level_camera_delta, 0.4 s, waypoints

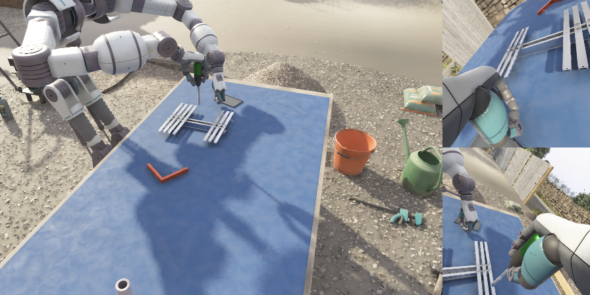R -94 638 1368, 17 98 10, 78 -20 59, 21, tips 21 37 153, 34 76 154, 8 79 154. L -2 945 1724, 2 100 -3, -31 4 95, 0, tips 24 -50 132, 28 -66 134, 9 -54 84. Base. Camera 968, 1 59 81, 100 -2 0

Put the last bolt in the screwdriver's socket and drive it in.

R529495561500469500485t503528491i498487496m500486494 L504459495501501473500t501498499i501503499m500500501 B500500500
